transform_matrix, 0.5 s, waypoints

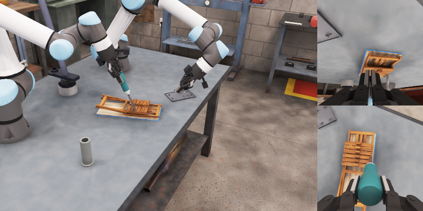R 400 -78 219, 34 22 -91, 44 -90 -5, 34. L 606 137 115, -56 -34 -75, 52 -85 0, 2. Camera 1077 -1069 772, -38 78 -51, 89 45 3
right matrix: 0.830 0.438 0.345 0.400 0.382 -0.898 0.220 -0.078 0.406 -0.051 -0.913 0.219; gripper: 0.034
left matrix: 0.642 0.520 -0.564 0.606 0.392 -0.854 -0.341 0.137 -0.659 -0.002 -0.752 0.115; gripper: 0.002

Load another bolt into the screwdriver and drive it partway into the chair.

right matrix: 0.798 0.442 0.410 0.386 0.362 -0.895 0.260 -0.089 0.482 -0.059 -0.874 0.226; gripper: 0.000
left matrix: 0.641 0.522 -0.563 0.606 0.393 -0.853 -0.343 0.136 -0.659 -0.001 -0.752 0.109; gripper: 0.000
